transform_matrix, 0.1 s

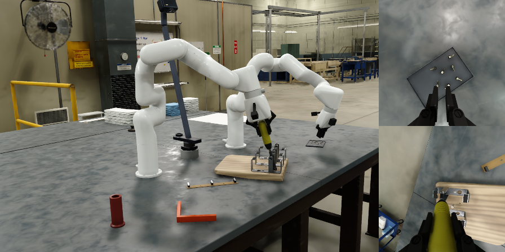R 509 -35 220, 25 12 -96, -87 -42 -28, 33. L 436 659 71, -34 7 -94, 26 96 -3, 14. Camera 1361 -1286 538, -71 68 -19, 69 72 -4
right matrix: 0.433 -0.866 0.249 0.509 -0.902 -0.416 0.119 -0.035 0.000 -0.276 -0.961 0.220; gripper: 0.033
left matrix: -0.903 0.265 -0.338 0.436 0.258 0.964 0.066 0.659 0.343 -0.027 -0.939 0.071; gripper: 0.014

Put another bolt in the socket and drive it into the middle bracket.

right matrix: 0.432 -0.867 0.250 0.509 -0.902 -0.415 0.119 -0.035 0.000 -0.277 -0.961 0.221; gripper: 0.000
left matrix: -0.937 0.015 -0.348 0.436 0.021 1.000 -0.013 0.678 0.348 -0.020 -0.937 0.068
